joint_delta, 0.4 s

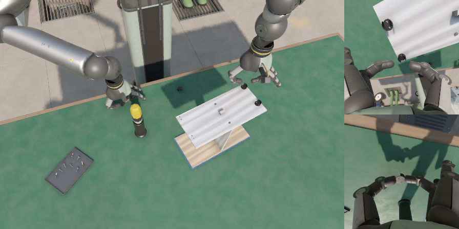R joints 30 54 -71 115 -70 -40 32, 309 -233 787, -1 4 -100, -24 97 5, 15, tips 0 -20 129, 23 88 140, 0 13 130, -23 82 143. L joints 101 35 -117 111 -67 0 -122, 484 175 982, 3 0 -100, -27 -96 -1, 29, tips 0 24 129, 23 -102 129, 0 -23 131, -23 -103 129. Torso joints 841. Base. Camera 863 -233 1634, -46 18 -87, 33 94 2

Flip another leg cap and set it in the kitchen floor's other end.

R494517543504502601602485t500503499i500500500m500495497r500500500 L507445508452452585613506t500503500i500500500m500498500r500501500 T502 B500500500
